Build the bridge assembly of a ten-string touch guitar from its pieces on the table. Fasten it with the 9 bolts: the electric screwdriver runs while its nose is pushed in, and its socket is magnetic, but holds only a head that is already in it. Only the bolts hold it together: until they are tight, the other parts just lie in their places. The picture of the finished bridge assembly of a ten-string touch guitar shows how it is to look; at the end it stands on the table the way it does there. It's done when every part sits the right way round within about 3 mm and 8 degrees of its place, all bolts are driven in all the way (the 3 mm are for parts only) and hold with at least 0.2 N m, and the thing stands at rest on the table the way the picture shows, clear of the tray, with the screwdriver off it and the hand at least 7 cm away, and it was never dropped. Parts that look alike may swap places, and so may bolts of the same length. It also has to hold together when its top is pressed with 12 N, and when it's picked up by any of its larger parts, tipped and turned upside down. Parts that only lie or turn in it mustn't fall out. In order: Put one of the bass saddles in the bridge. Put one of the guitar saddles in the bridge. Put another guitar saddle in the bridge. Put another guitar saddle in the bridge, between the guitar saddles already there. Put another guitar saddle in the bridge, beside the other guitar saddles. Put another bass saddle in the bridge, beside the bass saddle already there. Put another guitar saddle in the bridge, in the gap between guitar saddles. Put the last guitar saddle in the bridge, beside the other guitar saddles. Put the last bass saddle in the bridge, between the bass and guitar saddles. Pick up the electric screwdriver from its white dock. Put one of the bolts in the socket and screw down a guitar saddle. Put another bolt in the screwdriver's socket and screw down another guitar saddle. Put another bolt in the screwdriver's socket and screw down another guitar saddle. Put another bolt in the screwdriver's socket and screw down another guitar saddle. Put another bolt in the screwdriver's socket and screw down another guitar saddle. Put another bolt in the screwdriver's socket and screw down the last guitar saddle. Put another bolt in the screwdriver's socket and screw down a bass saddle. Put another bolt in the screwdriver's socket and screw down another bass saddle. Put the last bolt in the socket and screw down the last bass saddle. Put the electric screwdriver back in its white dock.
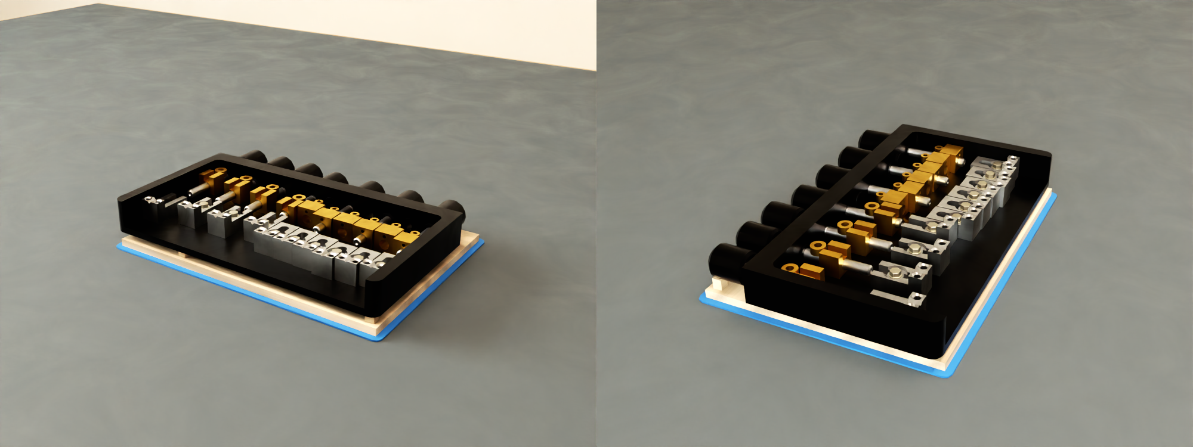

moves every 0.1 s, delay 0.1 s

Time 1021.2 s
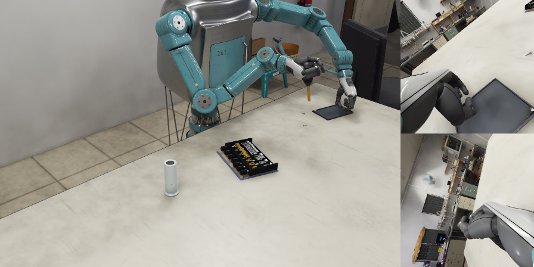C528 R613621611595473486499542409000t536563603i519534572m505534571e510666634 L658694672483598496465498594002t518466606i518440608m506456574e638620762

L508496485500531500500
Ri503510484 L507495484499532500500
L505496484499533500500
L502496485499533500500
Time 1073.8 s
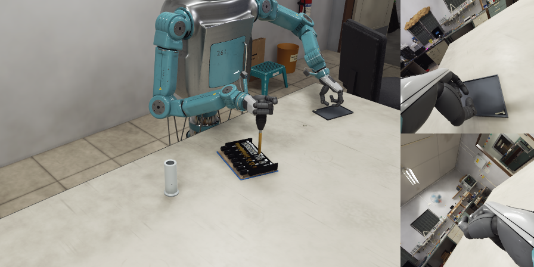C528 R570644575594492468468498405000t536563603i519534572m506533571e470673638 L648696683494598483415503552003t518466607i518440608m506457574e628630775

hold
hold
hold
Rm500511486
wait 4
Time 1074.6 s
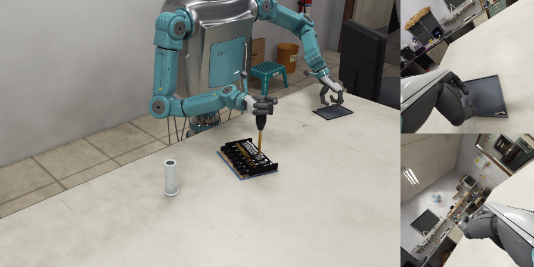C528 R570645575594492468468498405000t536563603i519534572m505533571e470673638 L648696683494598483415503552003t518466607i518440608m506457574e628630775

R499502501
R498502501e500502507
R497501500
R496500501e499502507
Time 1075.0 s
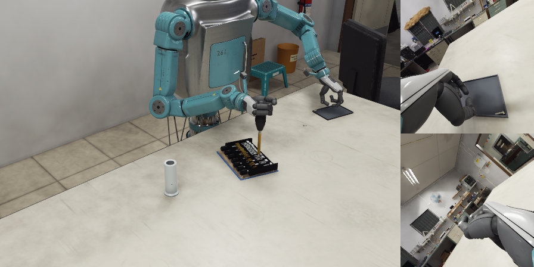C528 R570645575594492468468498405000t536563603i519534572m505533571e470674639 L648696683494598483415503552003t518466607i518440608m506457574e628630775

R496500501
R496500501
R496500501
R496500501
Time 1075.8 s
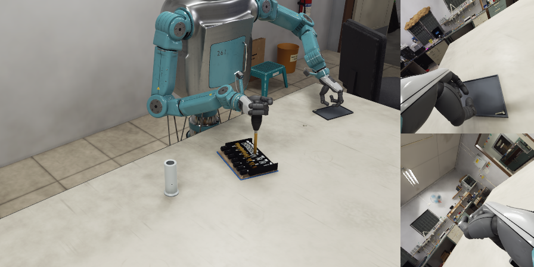C528 R567645576594492468468498405000t536563603i519534572m505533571e468674642 L648696683494598483415503552003t518466607i518440608m506457574e628630775

R501503500
R501503500
hold
hold
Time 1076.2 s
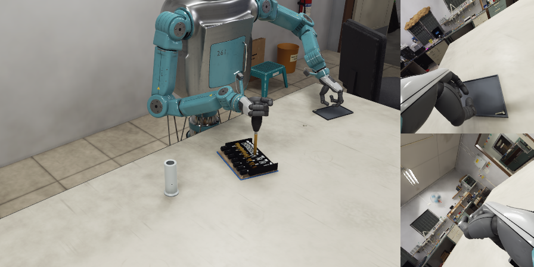C528 R567646576594492468468498405000t536563603i519534572m505533571e468674643 L648696683494598483415503552003t518466607i518440608m506457574e628630775

hold
hold
hold
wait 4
R500501500
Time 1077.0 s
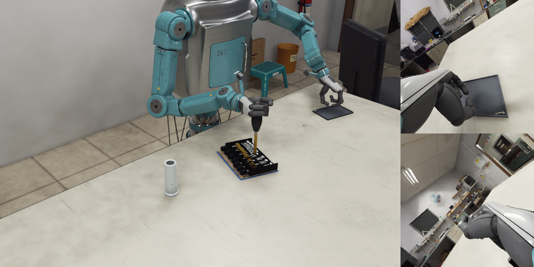C528 R567646576594493468468498405000t536563603i520534572m505533571e468674642 L648696683494598483415503552003t518466607i518440608m506457574e628630775

R500502500
R500503500
R500504499
Re503502507
hold
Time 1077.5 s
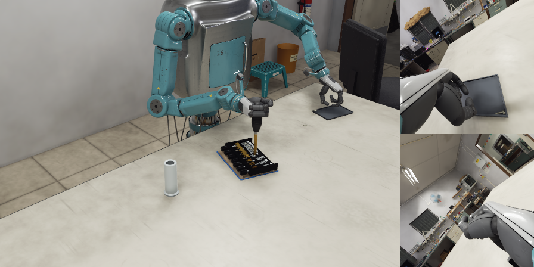C528 R567647576594493468468498405000t536563603i520534572m506533571e468674643 L648696684494598483415503552003t518466607i518440608m506457574e628630775

hold
hold
hold
hold
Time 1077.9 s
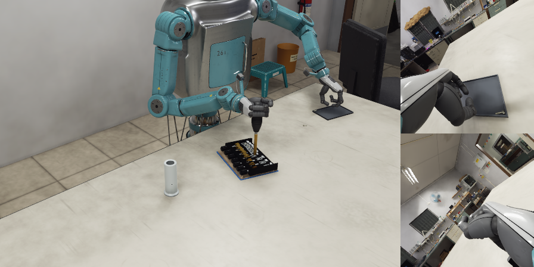C528 R567647576594493468468498405000t536563603i520534572m506533571e469675644 L648696684494598483415503552003t518466607i518440608m506457574e628630775

R500500500
R499498500e502501506
R499497500
hold
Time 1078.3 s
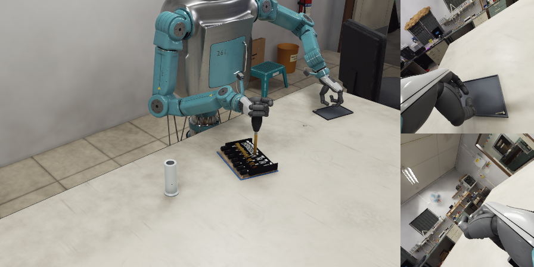C528 R567647576594493468468498405000t536563603i520534572m505533571e469675644 L648696683494598483415503552003t518466607i518440608m506457574e628630775

hold
hold
hold
hold
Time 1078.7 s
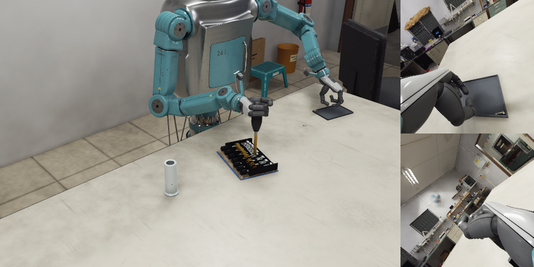C528 R567646576594492468468498405000t536563603i519534572m505533571e469675645 L648696683494598483415503552003t518466607i518440608m506457574e628630775

R500500500
R501502501
R501504501
R501505500
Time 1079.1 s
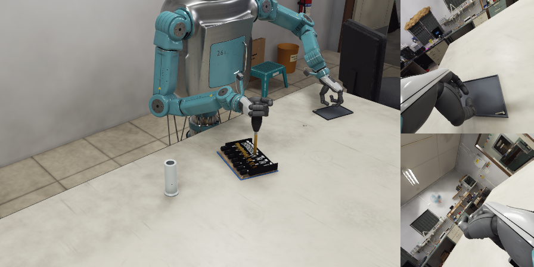C528 R567647576594492468468498405000t536563603i520534572m505533571e470675646 L648696683494598483415503552003t518466607i518440608m506457574e628630775

R501505500
hold
R500504500
hold
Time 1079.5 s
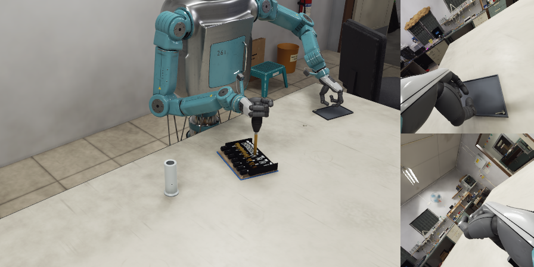C528 R567647576594493468468497405000t536563603i520534572m505533571e470675646 L648696684494598483415503552003t518466607i518440608m506457574e628630775

hold
hold
R500504500
hold
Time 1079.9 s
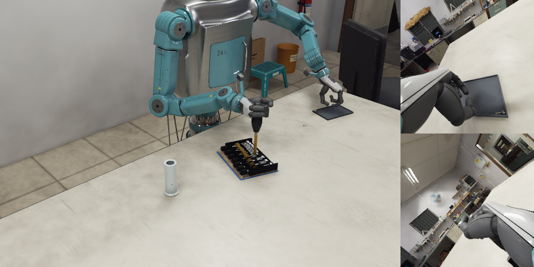C528 R567647576594493468468497405000t536563603i520534572m505533571e470675646 L648696684494598483415503552003t518466607i518440608m506457574e628630775

hold
R500504499
hold
hold
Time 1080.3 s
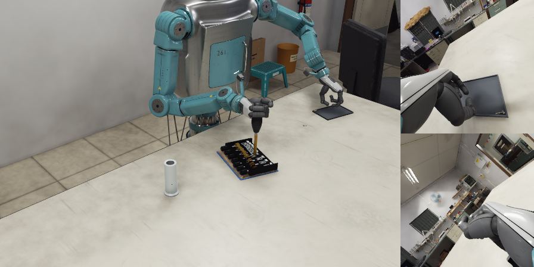C528 R567648576595493468468497405000t536563603i520534572m506533571e470675646 L648696684494598483415503552003t518466607i518440608m506457574e628630775

hold
R499504500
hold
hold
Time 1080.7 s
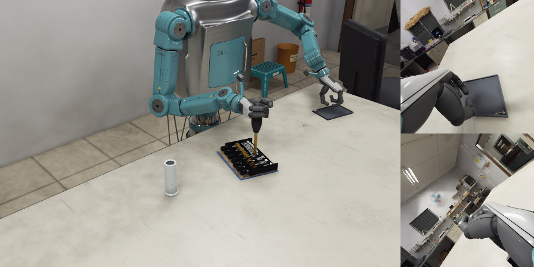C528 R567648576595493468468497405000t536563603i520534572m506533571e469675646 L648696684494598483415503552003t518466607i518440608m506457574e628630775

R500504499
hold
hold
hold
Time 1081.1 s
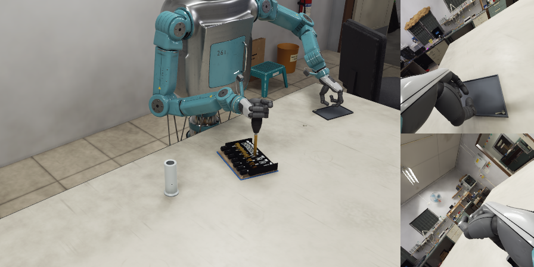C528 R567648576595493468468498405000t536563603i520534572m506533571e469675646 L648696684494598483415503552003t518466607i518440608m506457574e628630775

hold
R500504500
hold
hold
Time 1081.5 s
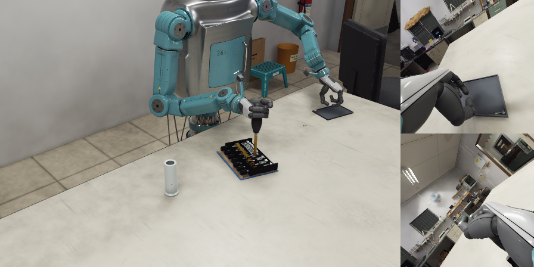C528 R567648576594493468468497405000t536563603i520534572m506533571e470675646 L648696684494598483415503552003t518466607i518440608m506457574e628630775

R500504499m500511487
hold
hold
hold
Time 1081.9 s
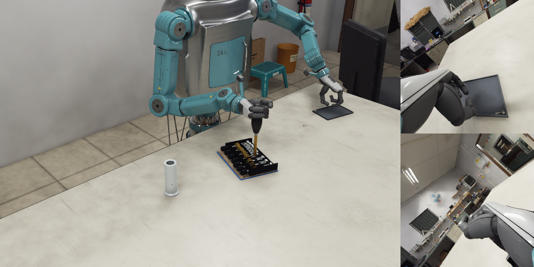C528 R567648576595493468468497405000t536563603i520535572m506534572e470675646 L648696684494598483415503552003t518466607i518440608m506457574e628630775

hold
hold
Rm500511486
R499500500
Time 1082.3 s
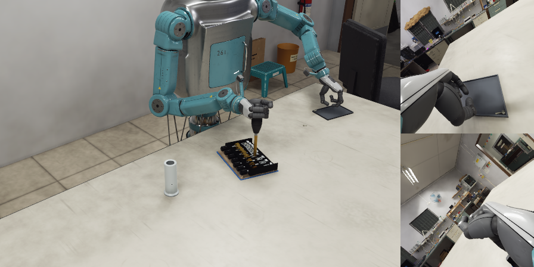C528 R567648576595493468468498405000t536563603i520534572m506534571e470675646 L648696684494598483415503552003t518466607i518440608m506457574e628630775

R499498499
hold
hold
R500500500500500500500
